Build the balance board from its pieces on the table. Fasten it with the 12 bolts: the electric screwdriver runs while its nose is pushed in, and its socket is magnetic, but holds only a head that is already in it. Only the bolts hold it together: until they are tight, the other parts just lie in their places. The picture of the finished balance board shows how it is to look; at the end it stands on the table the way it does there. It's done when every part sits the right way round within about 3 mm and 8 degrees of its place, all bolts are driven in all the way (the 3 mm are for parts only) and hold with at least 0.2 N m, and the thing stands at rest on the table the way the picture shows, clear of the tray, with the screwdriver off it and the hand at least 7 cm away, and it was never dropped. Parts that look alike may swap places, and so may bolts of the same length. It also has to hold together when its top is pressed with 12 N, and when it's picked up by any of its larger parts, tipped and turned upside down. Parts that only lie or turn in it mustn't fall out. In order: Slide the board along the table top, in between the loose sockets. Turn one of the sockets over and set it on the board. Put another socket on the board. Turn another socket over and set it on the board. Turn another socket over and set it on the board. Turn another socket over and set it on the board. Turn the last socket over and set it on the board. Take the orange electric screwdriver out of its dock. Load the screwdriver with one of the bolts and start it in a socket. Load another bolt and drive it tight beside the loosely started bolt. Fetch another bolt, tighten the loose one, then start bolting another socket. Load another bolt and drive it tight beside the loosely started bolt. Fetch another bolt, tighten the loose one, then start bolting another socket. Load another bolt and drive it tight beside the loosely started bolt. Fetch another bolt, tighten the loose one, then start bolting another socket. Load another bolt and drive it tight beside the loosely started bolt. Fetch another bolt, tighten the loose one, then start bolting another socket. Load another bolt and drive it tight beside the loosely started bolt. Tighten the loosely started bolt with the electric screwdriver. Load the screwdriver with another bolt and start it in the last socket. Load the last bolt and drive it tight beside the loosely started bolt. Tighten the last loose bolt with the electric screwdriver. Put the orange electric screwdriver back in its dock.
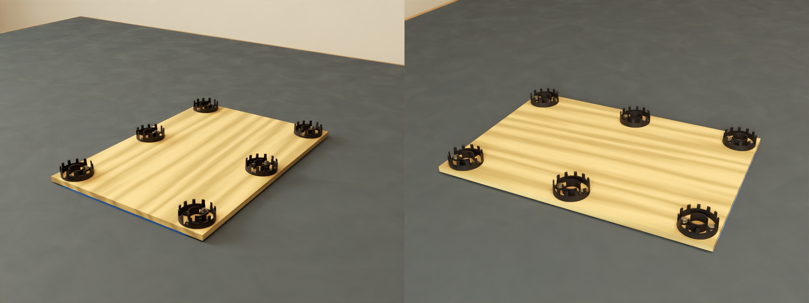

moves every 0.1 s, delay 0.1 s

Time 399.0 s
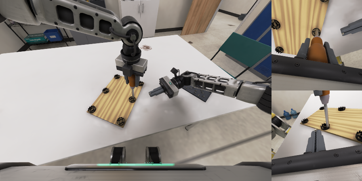C552 R518597320408521467466500594002e605554285 L496579323500600499592500462037e431502303 E500552

hold
L500500500
L500484501
L500458501e497478492
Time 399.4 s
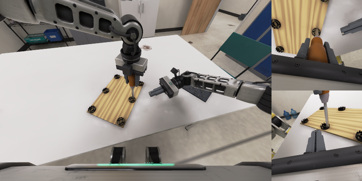C552 R519597320408521467466500594002e605554285 L496578323500600499592500462037e431501303 E500552

L500455500
L500476499
L500494500
hold
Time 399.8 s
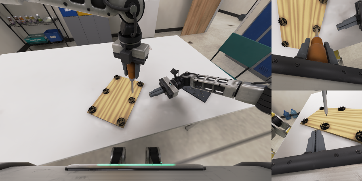C552 R519598320408521467466500594002e605554285 L496565323500600499592500462037e430495300 E500552

hold
L500499500
hold
hold
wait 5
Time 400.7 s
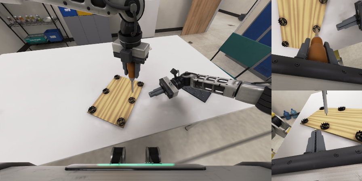C552 R519598320408521467466500594002e605554285 L496565323500600499592500462037e430495300 E500552

hold
hold
hold
hold
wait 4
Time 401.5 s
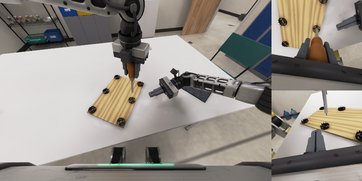C552 R519598320408521467466500594002e605554285 L496565323500600499592500462037e430495300 E500552

hold
hold
hold
hold
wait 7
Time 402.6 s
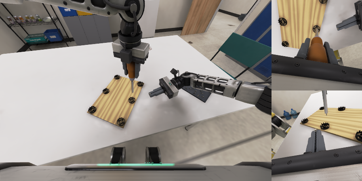C552 R519598320408521467466500594002e605554285 L496565323500600499592500462037e430495300 E500552

hold
hold
hold
hold
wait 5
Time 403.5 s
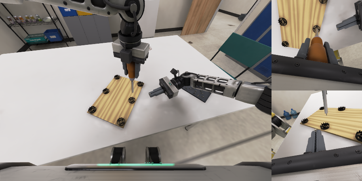C552 R519598320408521467466500594002e605554285 L496565323500600499592500462037e430495300 E500552

hold
hold
hold
hold
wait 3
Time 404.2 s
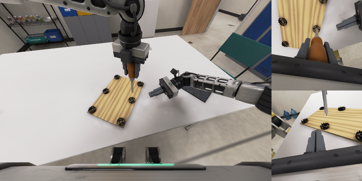C552 R519598320408521467466500594002e605554285 L496565323500600499592500462037e430495300 E500552

hold
hold
hold
hold
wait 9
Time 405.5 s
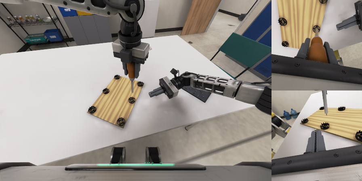C552 R519598320408521467466500594002e605554285 L496565323500600499592500462037e430495300 E500552

hold
hold
hold
hold
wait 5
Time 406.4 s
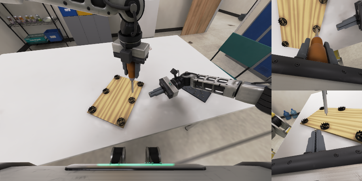C552 R519598320408521467466500594002e605554285 L496565323500600499592500462037e430495300 E500552

hold
hold
hold
hold
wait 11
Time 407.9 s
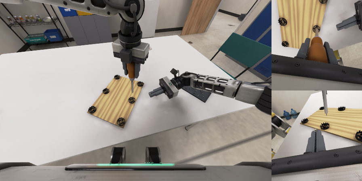C552 R519598320408521467466500594002e605554285 L496565323500600499592500462037e430495300 E500552

hold
hold
hold
hold
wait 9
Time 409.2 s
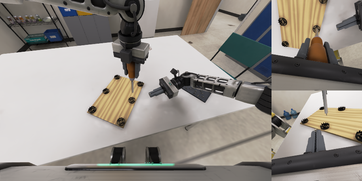C552 R519598320408521467466500594002e605554285 L496565323500600499592500462037e430495300 E500552

hold
hold
hold
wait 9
L500501500
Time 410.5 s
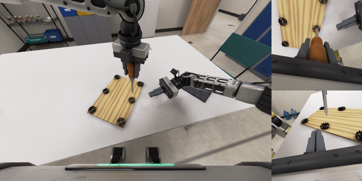C552 R519598320408521467466500594002e605554285 L496565323500600499592500462037e430495300 E500552

L501504501
L501508500
L500512500
L500514500
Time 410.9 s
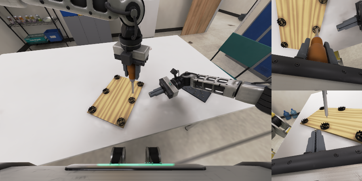C552 R519598320408521467466500594002e605554285 L496568323500600499592500462037e430496300 E500552

L500514500
L500510499
L500505499
L500502500
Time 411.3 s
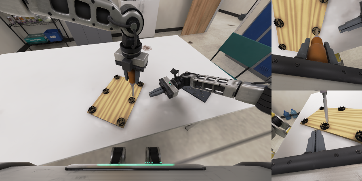C552 R519598320408521467466500594002e605554285 L496574323500600499592500462037e430499302 E500552

L500502500
hold
L500500500
hold
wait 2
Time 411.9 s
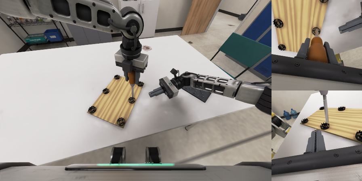C552 R519598320408521467466500594002e605554285 L496575323500600499592500462037e430499302 E500552

hold
hold
hold
hold
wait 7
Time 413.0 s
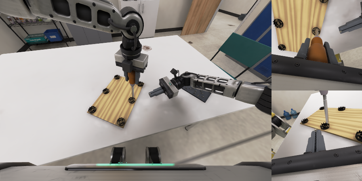C552 R519598320408521467466500594002e605554285 L496575323500600499592500462037e430499302 E500552

hold
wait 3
L500500499
L499502498
L499503498
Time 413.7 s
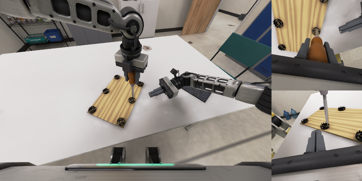C552 R519598320408521467466500594002e605554285 L496575323500600499592500462037e430499302 E500552

L499504499
L500505499
L500504499
L500502500
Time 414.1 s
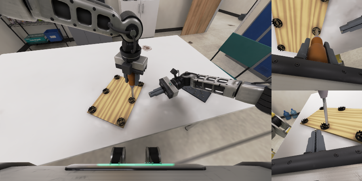C552 R519598320408521467466500594002e605554285 L496577322500600499592500462037e430501302 E500552

L500501500
hold
L500500500
hold
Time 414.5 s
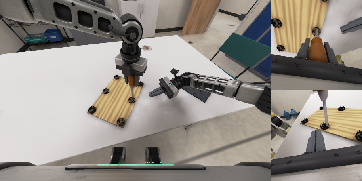C552 R519598320408521467466500594002e605554285 L496578322500600499592500462037e430501303 E500552

L500500501
L500500500
L500500500
L500500500
L500500500
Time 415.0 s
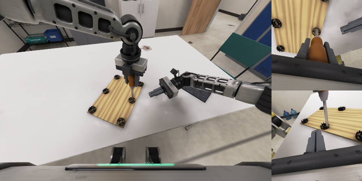C552 R519598320408521467466500594002e605554285 L496578322500600499592500462037e430501303 E500552

hold
L500500500
hold
hold
hold
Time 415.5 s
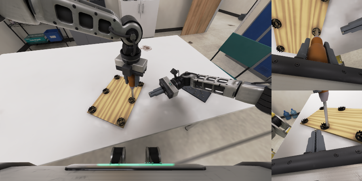C552 R519598320408521467466500594002e605554285 L496579322500600499592500462037e430501303 E500552

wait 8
L501499500
L501500500
L501500501
L501500501
L501500500
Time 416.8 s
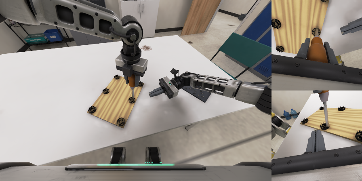C552 R519598320408521467466500594002e605554285 L496579323500600499592500462037e431502303 E500552

L501501500
hold
hold
hold
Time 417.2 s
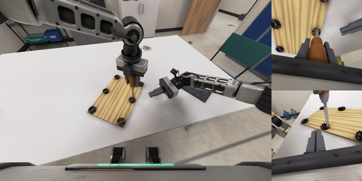C552 R519598320408521467466500594002e605554285 L496579323500600499592500462037e431502303 E500552

hold
L500500501
L499501501
L498501500
L499501499
hold
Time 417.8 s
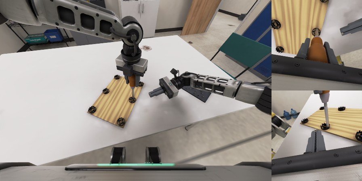C552 R519598320408521467466500594002e605554285 L496579323500600499592500462037e431502303 E500552

L501501499
L501502500
hold
L500502500
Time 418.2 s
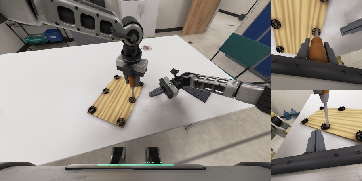C552 R519598320408521467466500594002e605554285 L496579323499600499592500462037e431502303 E500552

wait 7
L500501500
L500499500
hold
L500499500
hold
hold
hold
L500500499
hold
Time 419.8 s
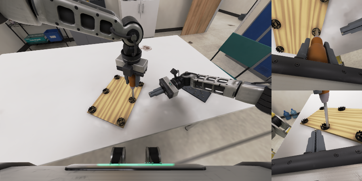C552 R519598320408521467466500594002e605554285 L496579323500600499592500462037e431502303 E500552

L500500500
L500500501
L499500501
L499501501
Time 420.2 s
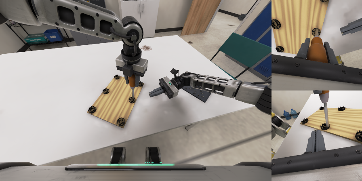C552 R519598320408521467466500594002e605554285 L496579323500600499592500462037e431502303 E500552

L499501500
L499501499
L500501499
L501502500
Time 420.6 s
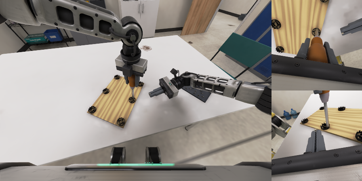C552 R519598320408521467466500594002e605554285 L496579323500600499592500462037e431502303 E500552

hold
hold
L500502500
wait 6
L500501500
L500500500
L500499500
hold
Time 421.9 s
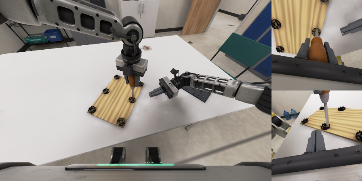C552 R519598320408521467466500594002e605554285 L496579323500600499592500462037e431502303 E500552

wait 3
L501500500
hold
L500500501
L499500500
L499500499
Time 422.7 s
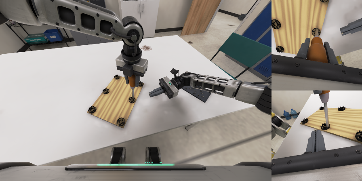C552 R519598320408521467466500594002e605554285 L496579323500600499592500462037e431502303 E500552

hold
L501500499
hold
L501500500
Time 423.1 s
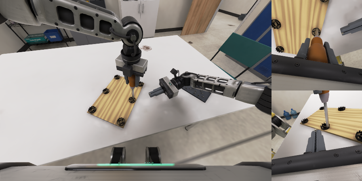C552 R519598320408521467466500594002e605554285 L496579323500600499592500462037e431502303 E500552

L500500501
L499501500
hold
hold
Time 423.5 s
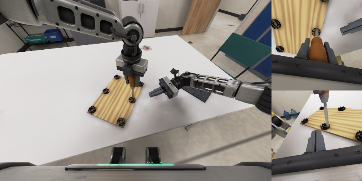C552 R519598320408521467466500594002e605554285 L496579323500600499592500462037e431502303 E500552

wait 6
L500500500
L500498500
hold
hold
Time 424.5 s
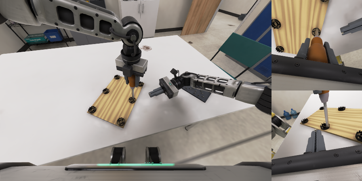C552 R519598320408521467466500594002e605554285 L496579323500600499592500462037e431502303 E500552

hold
L500499501
hold
L499500500
L500500499
